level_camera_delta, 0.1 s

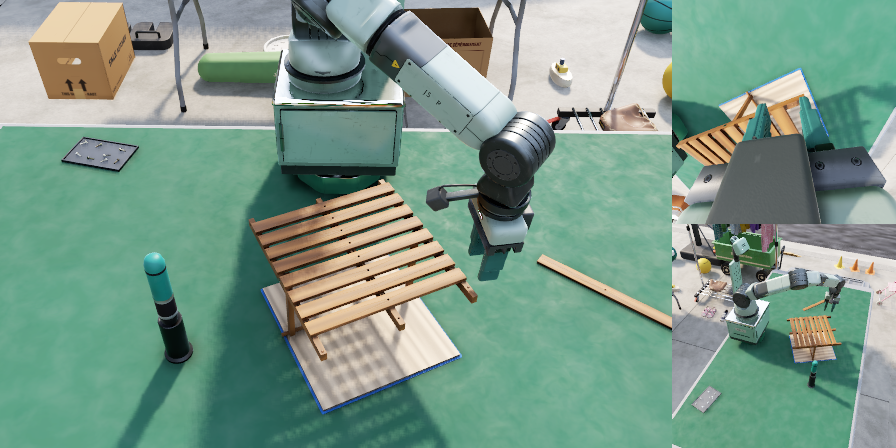R 221 697 667, -1 99 10, 15 10 -98, 38. Camera 910, 0 68 73, 100 0 0

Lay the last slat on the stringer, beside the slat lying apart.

R549512515498515500500
